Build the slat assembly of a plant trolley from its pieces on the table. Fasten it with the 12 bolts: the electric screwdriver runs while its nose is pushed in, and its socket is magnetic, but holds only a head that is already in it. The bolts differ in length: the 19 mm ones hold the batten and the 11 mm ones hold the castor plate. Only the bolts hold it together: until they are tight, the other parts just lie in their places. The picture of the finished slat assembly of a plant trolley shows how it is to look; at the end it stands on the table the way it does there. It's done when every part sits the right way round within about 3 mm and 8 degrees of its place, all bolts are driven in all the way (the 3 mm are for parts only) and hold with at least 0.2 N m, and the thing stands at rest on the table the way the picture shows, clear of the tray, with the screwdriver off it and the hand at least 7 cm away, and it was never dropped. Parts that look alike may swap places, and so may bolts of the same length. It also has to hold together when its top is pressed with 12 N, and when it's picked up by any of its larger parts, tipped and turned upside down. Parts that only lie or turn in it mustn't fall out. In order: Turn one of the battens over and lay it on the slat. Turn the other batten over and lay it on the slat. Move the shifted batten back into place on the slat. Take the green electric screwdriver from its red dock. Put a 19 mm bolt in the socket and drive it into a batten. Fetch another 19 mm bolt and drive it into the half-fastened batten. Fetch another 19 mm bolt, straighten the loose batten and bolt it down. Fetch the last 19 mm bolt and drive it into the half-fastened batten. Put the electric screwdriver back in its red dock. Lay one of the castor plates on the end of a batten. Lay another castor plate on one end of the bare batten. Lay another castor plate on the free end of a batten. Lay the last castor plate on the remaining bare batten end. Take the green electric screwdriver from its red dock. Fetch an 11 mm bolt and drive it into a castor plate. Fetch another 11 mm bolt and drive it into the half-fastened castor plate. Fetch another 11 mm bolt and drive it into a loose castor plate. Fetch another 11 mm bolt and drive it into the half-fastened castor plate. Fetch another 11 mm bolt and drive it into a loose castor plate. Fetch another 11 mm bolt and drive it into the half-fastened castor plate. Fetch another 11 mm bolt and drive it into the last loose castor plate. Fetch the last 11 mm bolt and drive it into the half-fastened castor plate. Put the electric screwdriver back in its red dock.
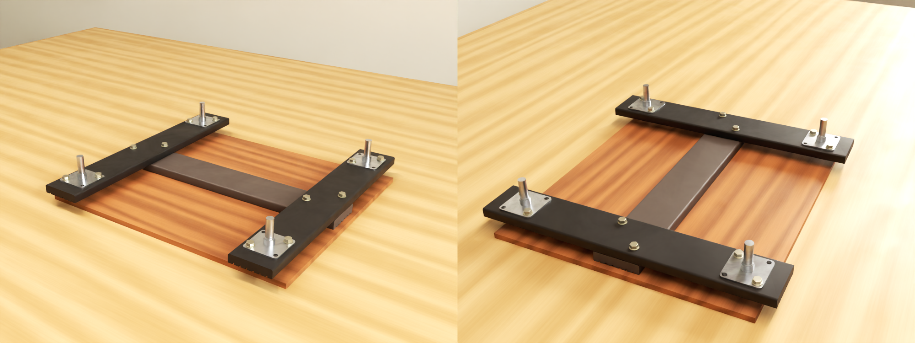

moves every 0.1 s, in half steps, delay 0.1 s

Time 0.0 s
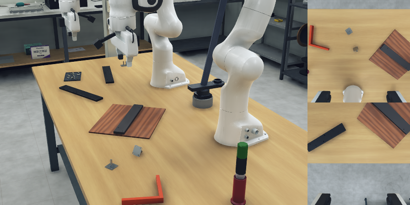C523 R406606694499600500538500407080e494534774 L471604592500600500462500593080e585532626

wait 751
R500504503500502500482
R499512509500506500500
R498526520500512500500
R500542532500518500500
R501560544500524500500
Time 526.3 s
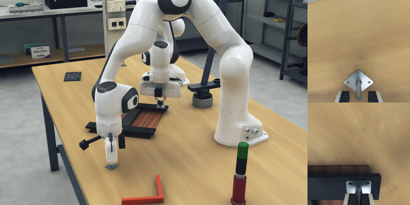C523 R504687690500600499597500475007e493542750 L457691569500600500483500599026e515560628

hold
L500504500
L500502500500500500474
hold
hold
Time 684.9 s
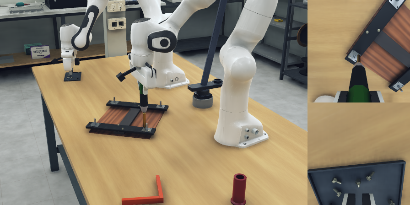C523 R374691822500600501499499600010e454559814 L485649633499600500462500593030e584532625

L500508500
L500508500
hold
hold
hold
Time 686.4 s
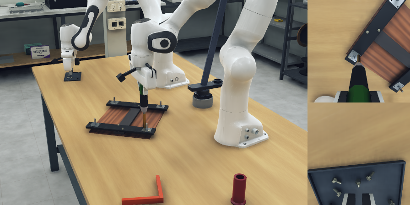C523 R374691822500600500499499600010e454559814 L486649633499600500462500593030e583532625

hold
hold
L500510500
hold
hold
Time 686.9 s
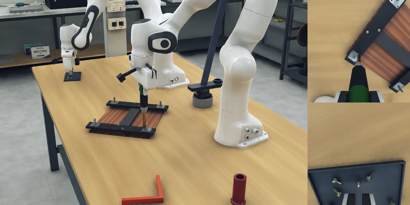C523 R374691822500600500499499600010e454559814 L486649633499600500462500593030e583532625

hold
hold
hold
hold
hold
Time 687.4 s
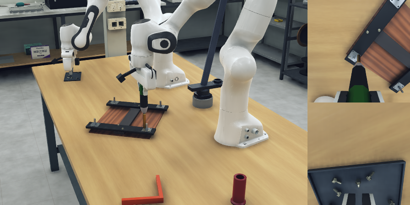C523 R374691822500600500499499600010e454559814 L486650633499600500462500592030e583532625

hold
hold
hold
hold
hold
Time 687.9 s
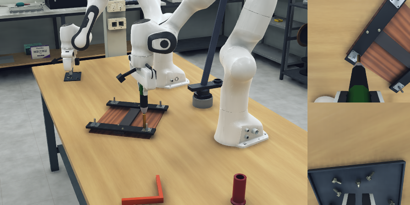C523 R374691822500600500499499600010e454559814 L486650633499600500462500593030e583532625

hold
hold
hold
hold
hold
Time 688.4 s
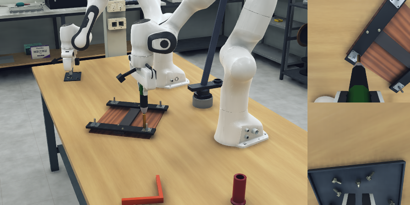C523 R374691822500600500499499600010e454559814 L486650633499600500462500593030e583532625

hold
hold
hold
hold
hold
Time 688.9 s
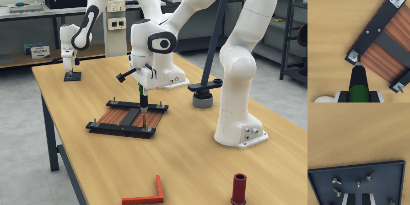C523 R374691822500600500499499600010e454559814 L486650633499600500462500593030e583532625

hold
hold
hold
hold
hold
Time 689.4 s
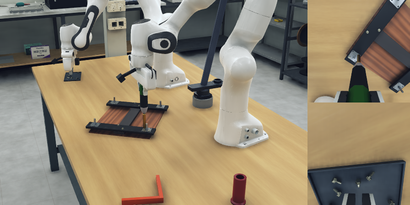C523 R374691822500600500499499600010e454559814 L486650633499600500462500593030e583532625

hold
hold
hold
hold
hold
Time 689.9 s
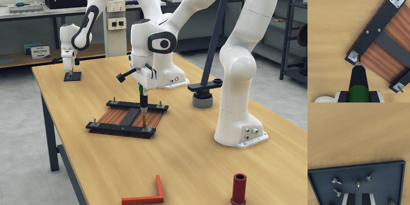C523 R374691822500600500499499600010e454559814 L486650633499600500462500593030e583532625

hold
hold
hold
hold
hold
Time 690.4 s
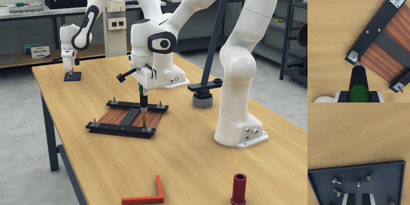C523 R374691822500600500499499600010e454559814 L486650633499600500462500593030e583532625

hold
hold
hold
hold
hold
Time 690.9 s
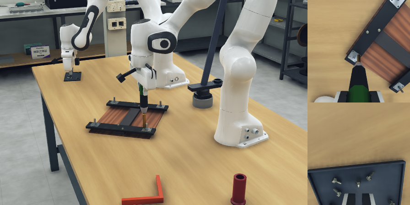C523 R374691822500600500499499600010e454559814 L486650633499600500462500593030e583532625

hold
hold
hold
hold
hold
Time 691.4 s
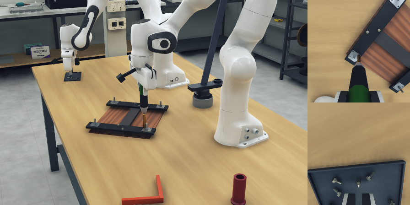C523 R374691822500600500499499600010e454559814 L486650633499600500462500593030e583532625

hold
hold
hold
hold
hold
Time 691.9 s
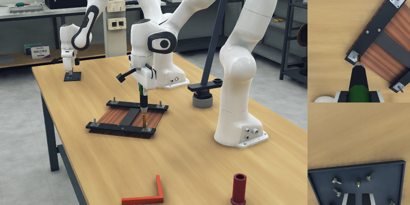C523 R374691822500600500499499600010e454559814 L486650633499600500462500593030e583532625

hold
hold
hold
hold
hold
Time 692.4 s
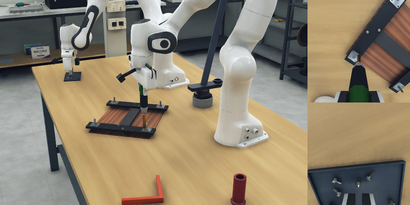C523 R374691822500600500499499600010e454559814 L486650633499600500462500593030e583532625

hold
hold
hold
hold
hold
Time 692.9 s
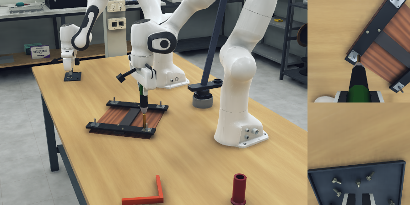C523 R374691822500600500499499600010e454559814 L486650633499600500462500593030e583532625

hold
hold
hold
hold
hold
